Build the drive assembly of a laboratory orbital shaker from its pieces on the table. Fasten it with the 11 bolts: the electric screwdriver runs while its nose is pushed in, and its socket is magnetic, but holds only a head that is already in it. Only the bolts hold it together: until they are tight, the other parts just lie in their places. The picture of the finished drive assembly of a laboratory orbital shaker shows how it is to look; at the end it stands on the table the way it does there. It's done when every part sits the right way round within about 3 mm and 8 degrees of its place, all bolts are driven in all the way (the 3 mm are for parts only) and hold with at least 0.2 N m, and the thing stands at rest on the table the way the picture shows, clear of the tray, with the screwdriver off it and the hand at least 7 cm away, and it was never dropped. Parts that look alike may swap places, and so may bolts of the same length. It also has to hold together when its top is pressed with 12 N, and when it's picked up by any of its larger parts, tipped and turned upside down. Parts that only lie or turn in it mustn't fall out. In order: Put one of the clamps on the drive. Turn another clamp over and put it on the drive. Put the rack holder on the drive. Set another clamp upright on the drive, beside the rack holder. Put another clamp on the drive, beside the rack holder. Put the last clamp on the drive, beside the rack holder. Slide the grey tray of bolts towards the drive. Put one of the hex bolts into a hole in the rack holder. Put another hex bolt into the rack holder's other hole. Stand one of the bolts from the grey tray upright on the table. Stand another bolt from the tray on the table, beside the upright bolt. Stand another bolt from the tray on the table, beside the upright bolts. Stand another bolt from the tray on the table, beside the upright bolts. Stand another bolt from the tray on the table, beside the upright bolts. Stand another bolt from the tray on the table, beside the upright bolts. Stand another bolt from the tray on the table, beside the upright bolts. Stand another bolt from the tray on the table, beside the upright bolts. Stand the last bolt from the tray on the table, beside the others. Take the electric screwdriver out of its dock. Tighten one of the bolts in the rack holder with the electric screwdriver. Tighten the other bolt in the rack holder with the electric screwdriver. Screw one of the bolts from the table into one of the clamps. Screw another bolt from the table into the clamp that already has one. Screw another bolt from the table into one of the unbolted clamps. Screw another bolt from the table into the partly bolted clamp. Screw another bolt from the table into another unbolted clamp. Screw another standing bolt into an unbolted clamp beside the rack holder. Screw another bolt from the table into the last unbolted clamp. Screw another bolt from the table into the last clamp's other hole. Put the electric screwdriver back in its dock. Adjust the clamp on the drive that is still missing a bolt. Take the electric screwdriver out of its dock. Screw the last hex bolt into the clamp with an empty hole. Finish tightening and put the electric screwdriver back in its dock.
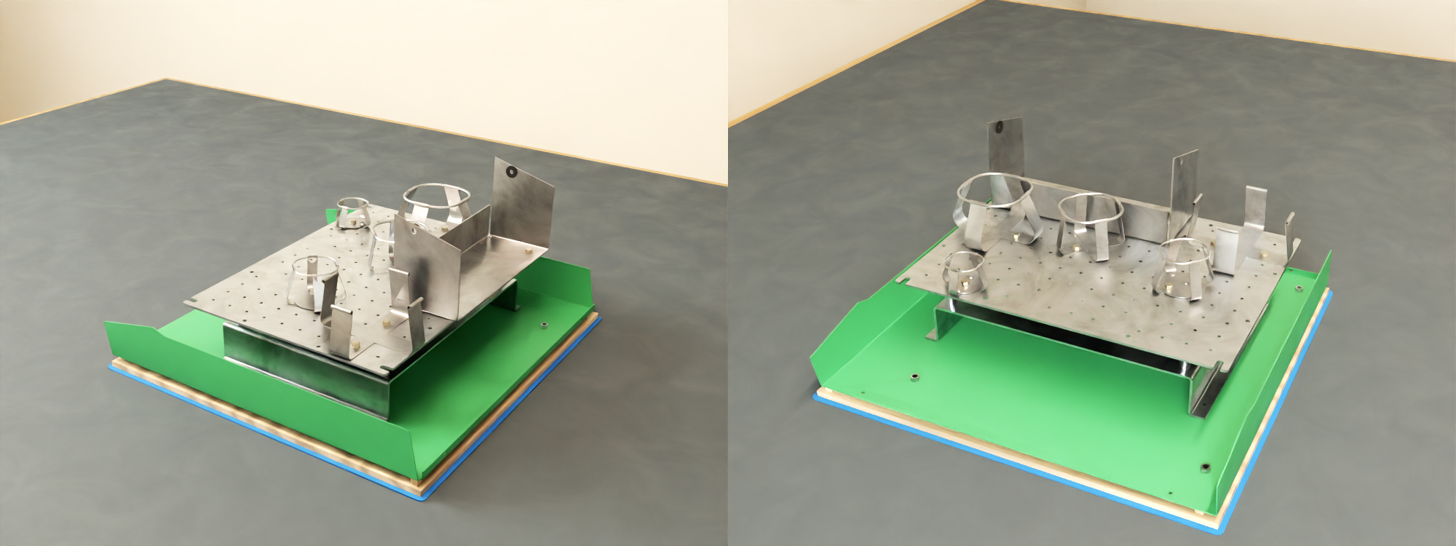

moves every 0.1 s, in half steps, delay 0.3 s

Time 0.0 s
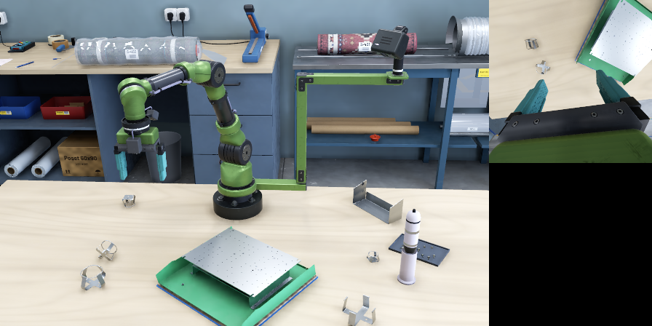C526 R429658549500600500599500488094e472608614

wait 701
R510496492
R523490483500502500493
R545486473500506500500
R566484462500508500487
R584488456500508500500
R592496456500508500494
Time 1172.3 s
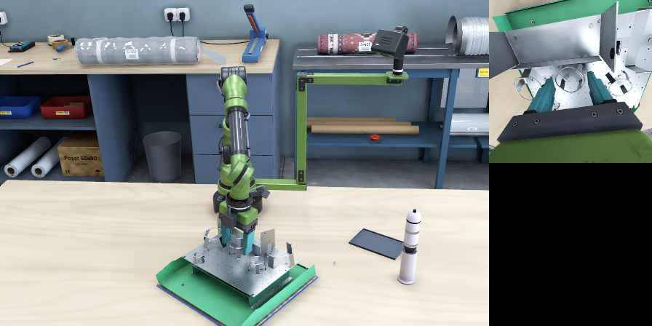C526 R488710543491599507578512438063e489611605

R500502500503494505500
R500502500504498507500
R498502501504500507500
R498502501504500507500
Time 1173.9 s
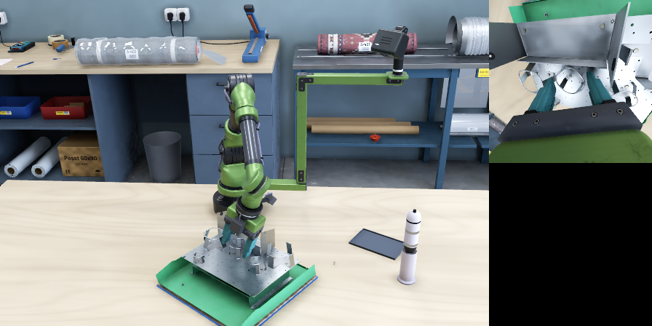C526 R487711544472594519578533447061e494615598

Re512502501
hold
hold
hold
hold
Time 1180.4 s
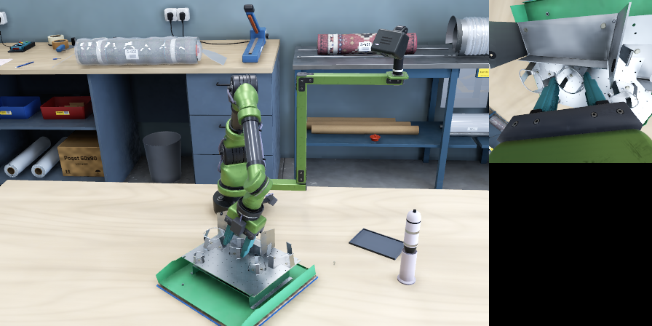C526 R487711544471594519578535448048e496615598

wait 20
R501500502501500498500
R501500502501496498500
R501500502499494498500
R503500503499492498500
R503500505501492498500
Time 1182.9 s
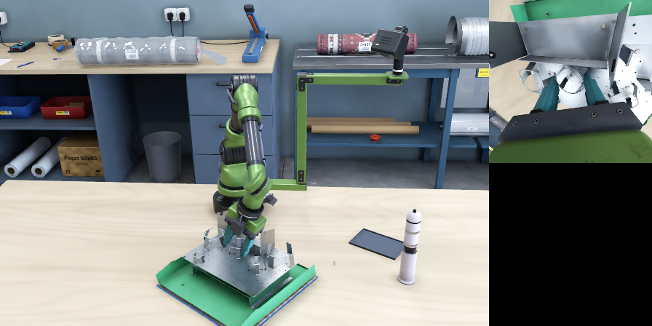C526 R487711544471594519578535448048e496615598

R503500505501492498500
R502500507501492498500
R502500507499492498500
hold
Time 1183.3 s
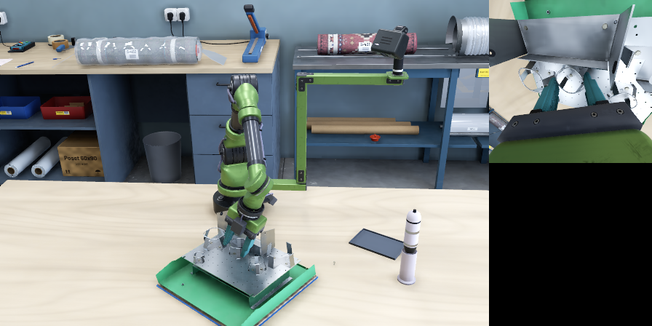C526 R487711544470594518580535451048e496615598

hold
R502500507501498496500
hold
hold
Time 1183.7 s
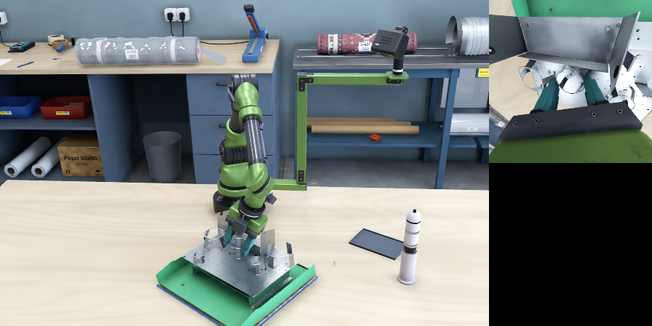C526 R487711544469594516582535454048e497615599

hold
hold
hold
hold
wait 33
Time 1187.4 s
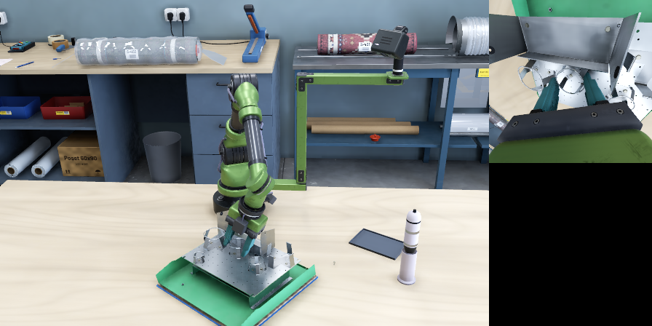C526 R487711544469594516582535455048e496615599

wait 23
R504500509
hold
hold
R505500512
hold
hold
hold
hold
hold
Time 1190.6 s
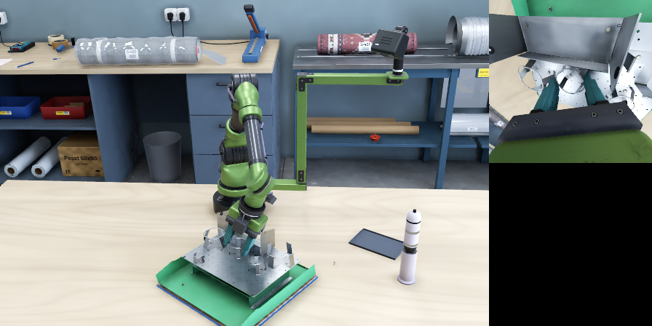C526 R487711544469594515582535454048e497614599

hold
hold
hold
hold
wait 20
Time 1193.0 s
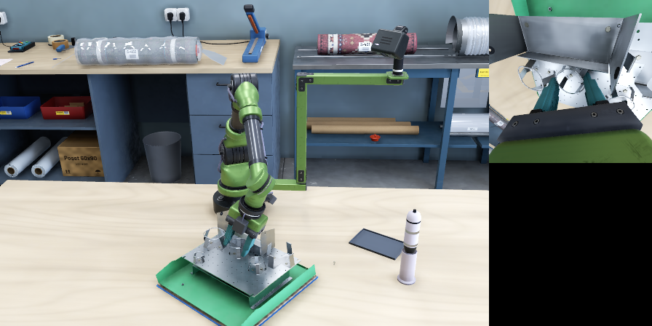C526 R487711544468594515582535455048e497614599

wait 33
R505500512503498497500
R505500512503496497500
R505500512503494495500
R507500512503494497500
R507500514503496497500
R507500514503496497500
R507500514503496495500
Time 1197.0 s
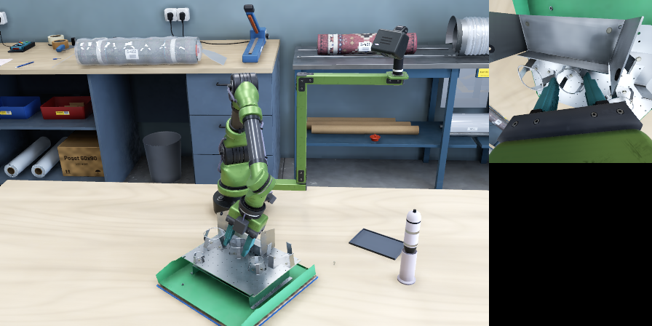C526 R487711544468594515583535457048e497614600

hold
hold
hold
hold
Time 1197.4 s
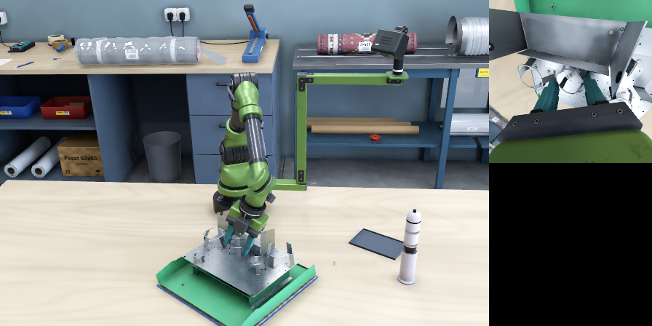C526 R487711544468594513584535459048e496614600

hold
hold
hold
hold
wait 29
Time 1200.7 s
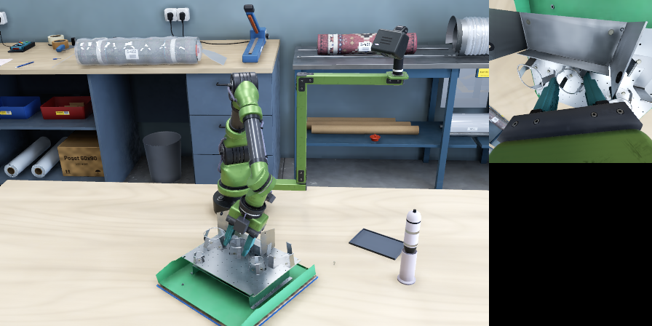C526 R487711544468594513584535459048e496614600

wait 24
R507500514503498497500
hold
hold
R506500516503498495500
R506500516503498495500
hold
hold
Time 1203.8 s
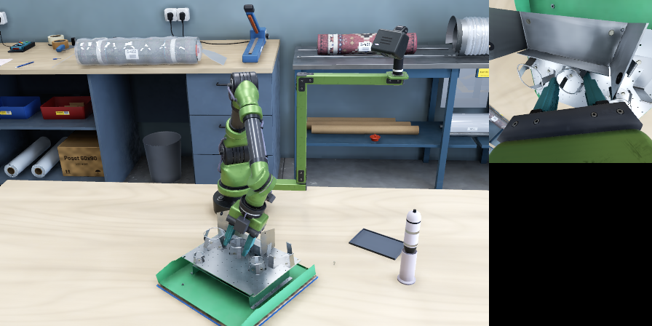C526 R487711544467594513585535460048e496614600

hold
hold
hold
hold
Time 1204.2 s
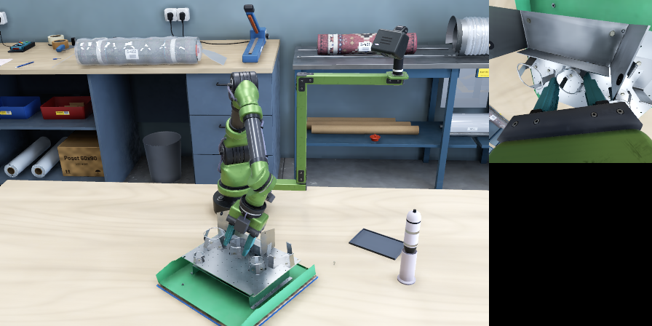C526 R487711544467594512585535461048e496614601

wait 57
R505500514
R503500511503500497500
R502500507
R501500502502500499500
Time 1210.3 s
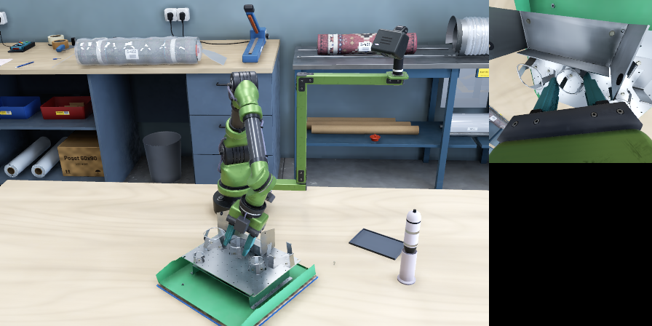C526 R487711544468594512585535460048e496614601

R499500498500500500514
R499500498500500500512
hold
hold
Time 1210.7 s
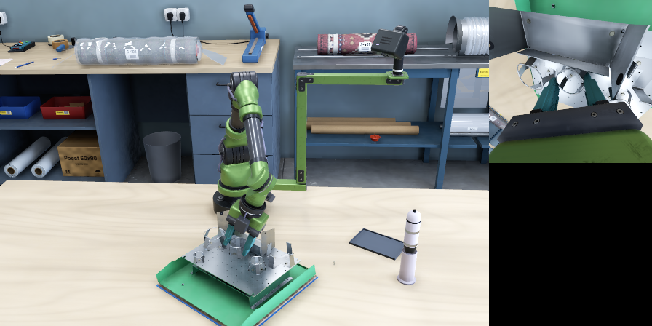C526 R487711544468594513585535461048e496614601

hold
hold
hold
hold
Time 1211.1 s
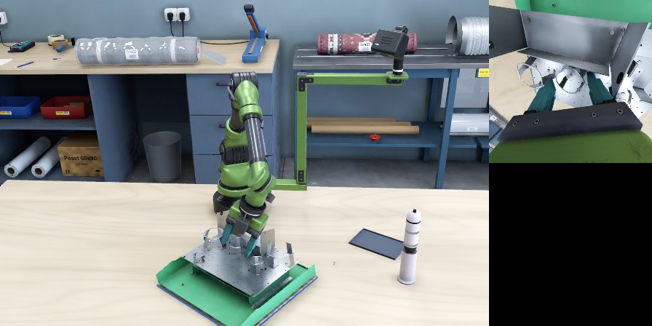C526 R487711544467594513585535461062e496614600

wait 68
R502492499
R505480495
R512464493
R517450492
R517434492500502500500
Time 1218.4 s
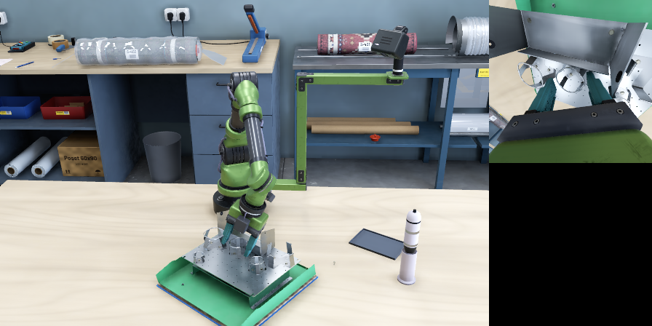C526 R487710543468594513585535461060e496614601

R517416492501504498500
R517402492501508498500
R515396492501510498500
R525400490503516497500
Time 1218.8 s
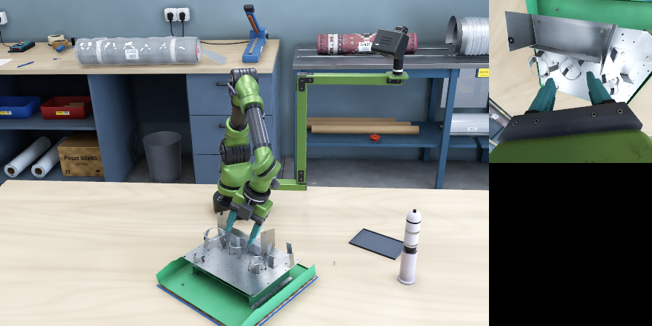C526 R490698542468594513585535460060e496612604

R545410485504526493500
R568432477503538490504
R589460470501550488500
R602484467502556486500
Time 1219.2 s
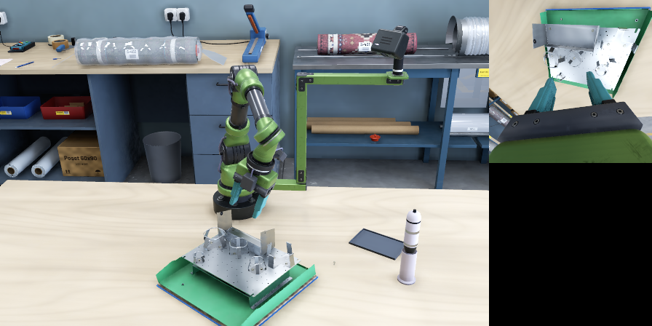C526 R496676540472595517581533452060e496611606

R610498469500558485500
R613502472498560485500
R614502475498558485500
R615502479496556484500
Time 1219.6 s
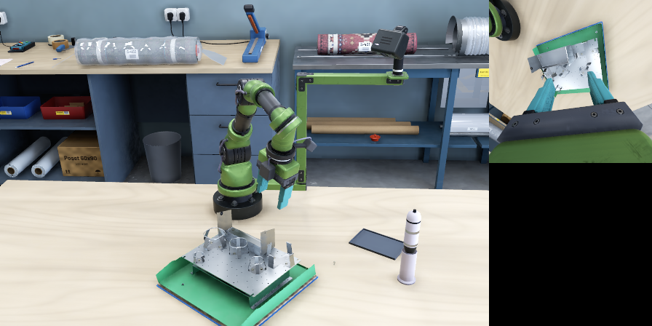C526 R515668534489596525561526426064e502617596

R616502484493556486500
R618502486493556488503
R617504490491554487500
R616504494489554489500
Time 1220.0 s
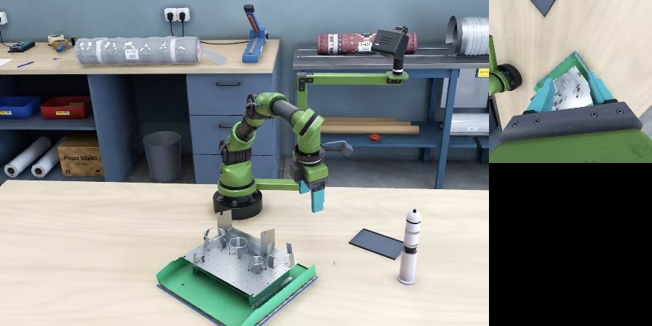C526 R539668529509597522528519406064e508626589

R616502498489554489495
R615500504490552491500
R611500509489552493500
R610500513488552493500
